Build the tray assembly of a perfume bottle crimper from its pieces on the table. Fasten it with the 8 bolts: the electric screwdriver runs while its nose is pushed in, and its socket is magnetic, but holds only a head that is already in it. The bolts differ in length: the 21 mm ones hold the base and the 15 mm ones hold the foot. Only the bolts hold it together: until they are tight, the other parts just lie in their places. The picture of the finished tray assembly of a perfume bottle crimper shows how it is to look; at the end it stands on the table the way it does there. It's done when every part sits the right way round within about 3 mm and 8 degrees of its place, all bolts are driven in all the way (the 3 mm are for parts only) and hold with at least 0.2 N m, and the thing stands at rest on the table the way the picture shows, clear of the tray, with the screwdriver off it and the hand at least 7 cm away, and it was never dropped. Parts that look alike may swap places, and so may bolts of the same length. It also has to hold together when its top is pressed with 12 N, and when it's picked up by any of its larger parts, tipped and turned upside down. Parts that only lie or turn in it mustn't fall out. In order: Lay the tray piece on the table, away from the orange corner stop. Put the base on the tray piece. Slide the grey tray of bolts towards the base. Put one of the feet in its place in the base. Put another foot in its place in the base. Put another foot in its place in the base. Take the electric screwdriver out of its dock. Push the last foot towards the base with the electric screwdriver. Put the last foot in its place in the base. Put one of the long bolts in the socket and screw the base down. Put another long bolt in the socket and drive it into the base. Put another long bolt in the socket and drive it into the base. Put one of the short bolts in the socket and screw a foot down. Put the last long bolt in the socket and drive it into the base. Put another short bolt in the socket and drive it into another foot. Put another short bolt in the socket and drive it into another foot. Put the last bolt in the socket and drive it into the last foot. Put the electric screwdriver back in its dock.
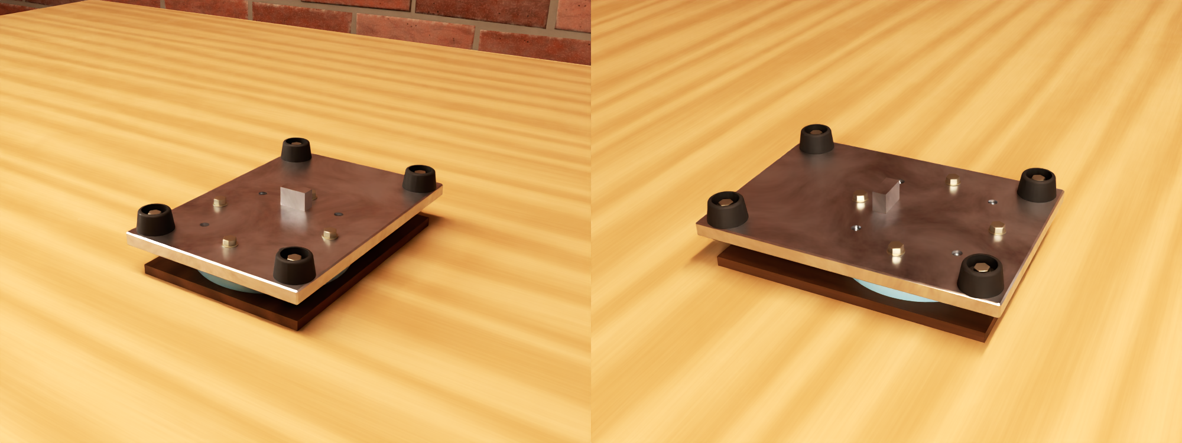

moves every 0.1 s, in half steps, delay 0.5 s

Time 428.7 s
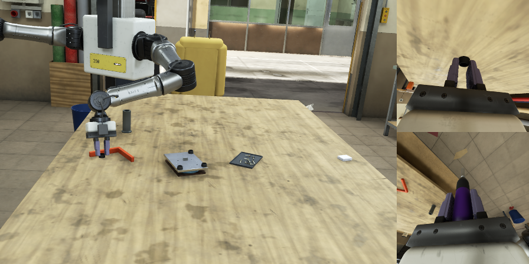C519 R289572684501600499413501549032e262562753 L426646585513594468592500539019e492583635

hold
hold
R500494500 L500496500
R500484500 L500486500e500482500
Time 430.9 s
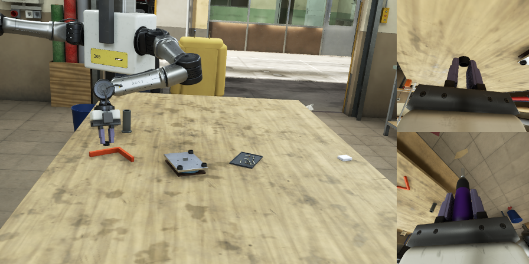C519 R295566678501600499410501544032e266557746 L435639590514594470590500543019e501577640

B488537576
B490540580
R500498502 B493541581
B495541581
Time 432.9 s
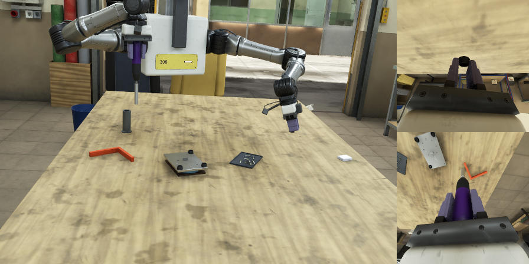C519 R449566620501600501406501465032e380557645 L609639662532594490530500595019e618577743

hold
hold
hold
hold
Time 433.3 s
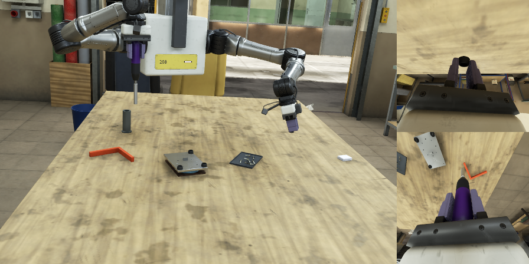C519 R449566620501600501406501465032e379557645 L609639662532594490530500595019e618577743

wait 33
L498500500
L488500497500504500500
L475502494500510500500
L452504486500518500500
L431506481500524500500
L413506476500530500500
L401508475500534500500e480506456
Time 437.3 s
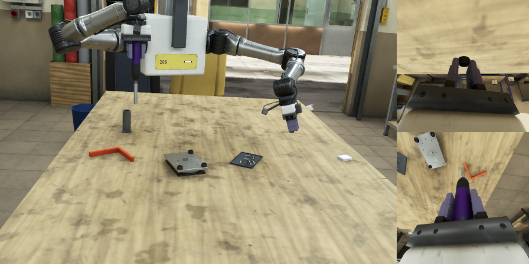C519 R449566620501600501406501465032e379557645 L609639662532594490530500595019e618577743

L395510474500536500500
L393510474500538500500
L393510474500538502500
L393510474500536502500e466508444
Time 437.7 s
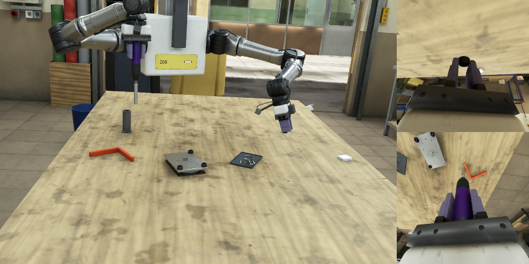C519 R449566620501600501406501465032e379557645 L597640659530594485544500590019e616579737

L395510474500536500500
L395508474500536500500
L395510474500536500500
L395510476500536500500e450508444
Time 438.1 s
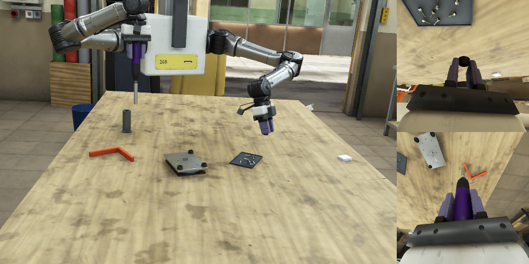C519 R449566620501600501406501465032e379557645 L575642653526594478566500575019e610581727

L395510474500536500500
L395510474500538502500
L395510474500538502500e441508448
L395508474500536500500
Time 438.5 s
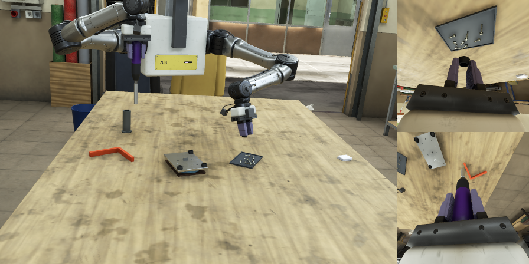C519 R449566620501600501406501465032e380557645 L553644648519594472584500555019e601584715

L395508474500536500500
L392510477500536500500
L394508478500536502500e428504457
L396508478500536502500
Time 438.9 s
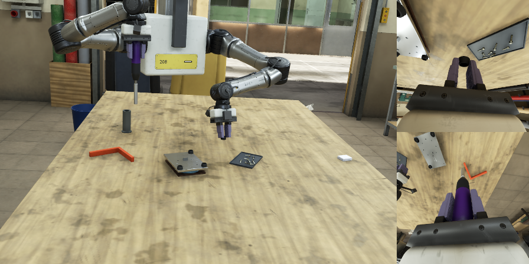C519 R449566620501600501406501465032e379557645 L530646643510594468595500530019e589585703

L397506476500536500500
L399510477500536500500
L412520480498530500500
L434528486498522501500e442512486
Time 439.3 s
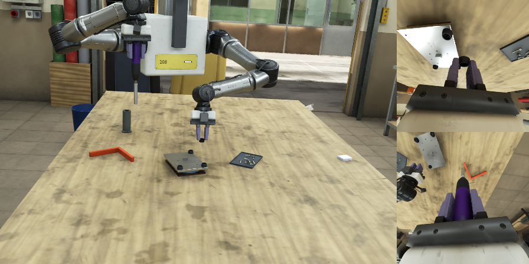C519 R449566620501600501406501465032e380557645 L507648637501594466600500504019e574587693

L465530491500512502500
L490526498
L502516500
hold
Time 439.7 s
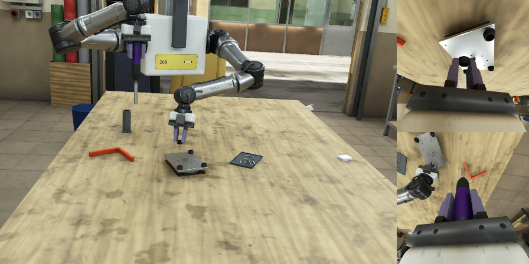C519 R449566620501600501406501465032e380557645 L486651633492594467597500478019e557590687

L500500498
hold
hold
hold
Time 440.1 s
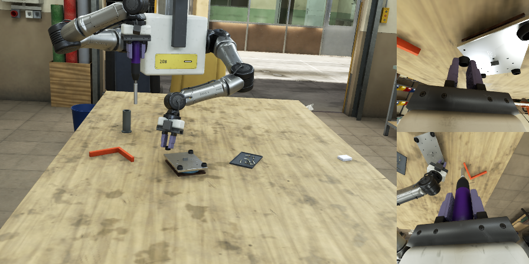C519 R449566620501600501406501465032e379556645 L479656631489594468595501470019e553592687

hold
hold
hold
hold
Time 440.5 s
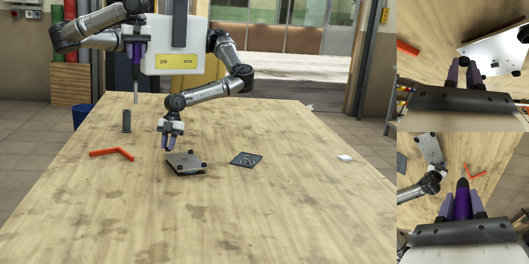C519 R449566620501600501406501465032e379556645 L479657631489594468596501470019e553592687

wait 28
L500502500
L498508500
L498514500
L498518500499502498500
L498518500
L498514500500500500500
L500508500
hold
hold
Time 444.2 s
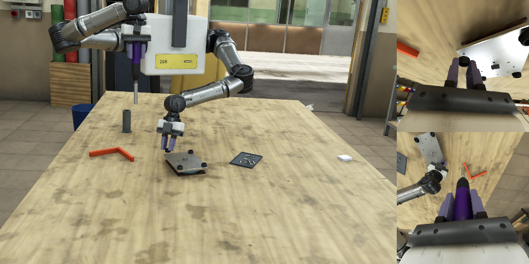C519 R449566620501600501406501465032e379556645 L479659631489594468596500470019e552593687

hold
hold
hold
hold
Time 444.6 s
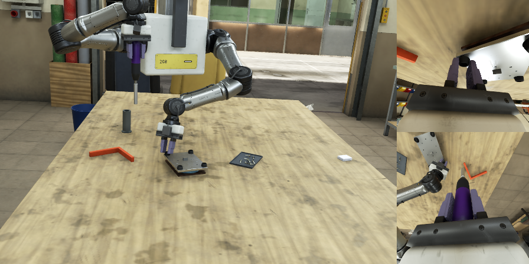C519 R449566620501600501406501465032e379556645 L479661631490594467595500470019e551595687

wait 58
L500500500500500500514
L500502500500500500512
hold
hold
hold
hold
L499494498
L498486500
L500474500
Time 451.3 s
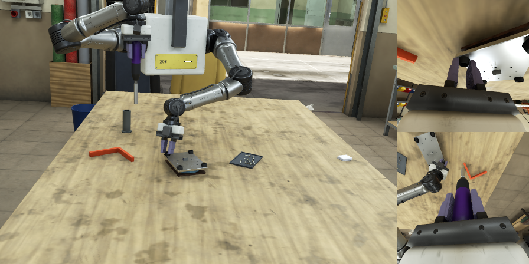C519 R449566620501600501406501465032e379556645 L479661631490594467595500470025e551595687

L502462500
L500458498
L499466498
L502480500500504500496
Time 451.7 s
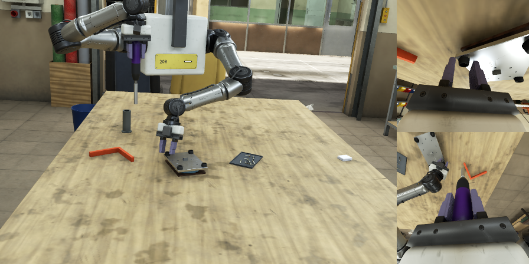C519 R449566620501600501406501465032e379556645 L479661631490594467595500470031e551594687

L514492503502512499500
L531502508502524499486e533488506
L552506513505540497500
L567510519505554497485
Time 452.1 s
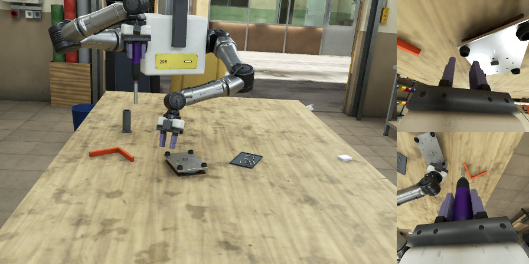C519 R449566620501600501406501465032e379556645 L479653631490594467595500470031e553590686

L575510523507560498500
L576510525505562495500
L576510525506564493500
L577510523506564493500
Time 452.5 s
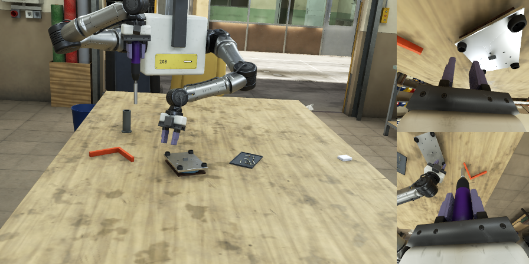C519 R449566620501600501406501465032e379557645 L483652632487594470591500458023e560588687

L579510524504564493500e550486525
L579510524502564492500
L579510524502564492500
L579508524502564492500
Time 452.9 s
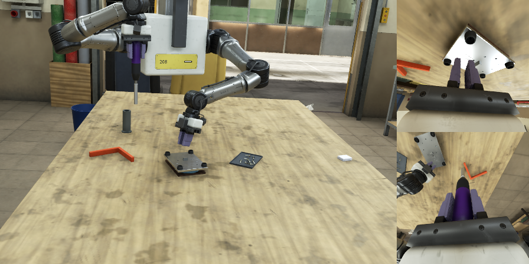C519 R449566620501600501406501465032e379557645 L499654637479596481564499423013e574586693

L579508522502564492500
L579510522500564492500e533486525
L582510520498564493500
L582510520498564493500
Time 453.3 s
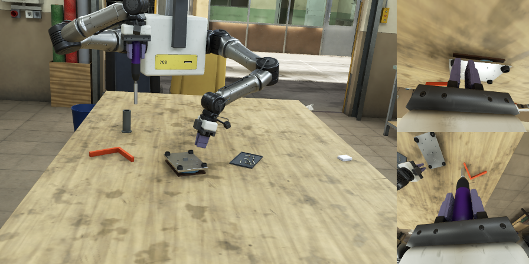C519 R449566620501600501406501465032e380557645 L516656643478597494523499403013e584584699

L581512522498562493500
L577510521496562493500
L574508518496560493500e529486526
L560510515497548495500
